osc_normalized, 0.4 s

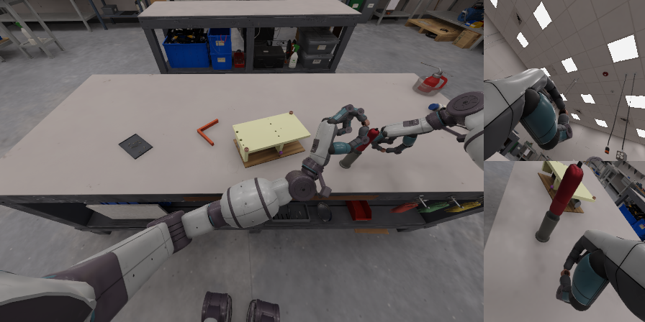R 744 -530 62, -4 -8 -100, 36 93 -8, 4, tips 25 41 133, 27 75 134, 9 56 79. L 607 -279 304, 36 -89 30, -59 -46 -66, 4, tips 24 -41 133, 27 -74 135, 9 -56 79. Base. Head 8 54. Camera 216 10 601, 58 8 -81, 14 -99 0

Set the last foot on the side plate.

[0.177, 0.516, 0.136, -0.122, 0.049, -0.102, 1.00, 0.000, 0.000, 0.000, 0.000, 0.000, 0.000, 0.000, 0.000, 0.000, 0.134, 0.215, 0.035, 0.196, 0.025, -0.126, 0.99, 0.000, 0.000, 0.000, 0.000, 0.000, 0.000, 0.000, 0.000, 0.000, 0.000, 0.000, 0.000, 0.000, 0.000]
